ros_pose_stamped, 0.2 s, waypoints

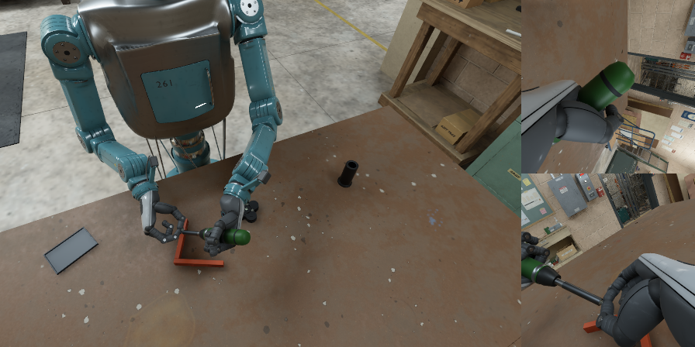R 542 -129 101, 63 68 -38, 72 -69 -4, 0, tips 17 40 105, 19 52 108, 7 44 67. L 652 -104 227, 32 -85 42, -64 13 76, 0, tips 35 -64 102, 20 -38 67, 5 -38 66. Base. Camera 893 -102 744, -54 28 -79, 43 90 3
right_pose: {position: {x: 0.5424, y: -0.1290, z: 0.1014}, orientation: {x: -0.766, y: -0.317, z: -0.507, w: 0.236}}
right_gripper: {position: 0.0000}
right_thumb: {thumb_x: 0.0169, thumb_y: 0.0401, thumb_z: 0.1054}
right_index: {index_x: 0.0193, index_y: 0.0518, index_z: 0.1078}
right_middle: {middle_x: 0.0067, middle_y: 0.0443, middle_z: 0.0667}
left_pose: {position: {x: 0.6523, y: -0.1036, z: 0.2270}, orientation: {x: 0.536, y: -0.061, z: 0.384, w: 0.749}}
left_gripper: {position: 0.0000}
left_thumb: {thumb_x: 0.0350, thumb_y: -0.0641, thumb_z: 0.1024}
left_index: {index_x: 0.0199, index_y: -0.0377, index_z: 0.0671}
left_middle: {middle_x: 0.0055, middle_y: -0.0382, middle_z: 0.0656}
base: {forward: 0.0000, left: 0.0000, turn_left: 0.000}

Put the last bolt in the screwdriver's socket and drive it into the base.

right_pose: {position: {x: 0.5432, y: -0.1290, z: 0.1015}, orientation: {x: -0.791, y: -0.300, z: -0.481, w: 0.230}}
right_gripper: {position: 0.0005}
right_thumb: {thumb_x: 0.0170, thumb_y: 0.0421, thumb_z: 0.1050}
right_index: {index_x: 0.0200, index_y: 0.0480, index_z: 0.1050}
right_middle: {middle_x: 0.0067, middle_y: 0.0437, middle_z: 0.0661}
left_pose: {position: {x: 0.6522, y: -0.1043, z: 0.2272}, orientation: {x: 0.539, y: -0.057, z: 0.381, w: 0.749}}
left_thumb: {thumb_x: 0.0344, thumb_y: -0.0654, thumb_z: 0.1018}
left_index: {index_x: 0.0218, index_y: -0.0458, index_z: 0.0583}
left_middle: {middle_x: 0.0054, middle_y: -0.0478, middle_z: 0.0582}
base: {forward: -0.0001, left: -0.0001, turn_left: 0.000}
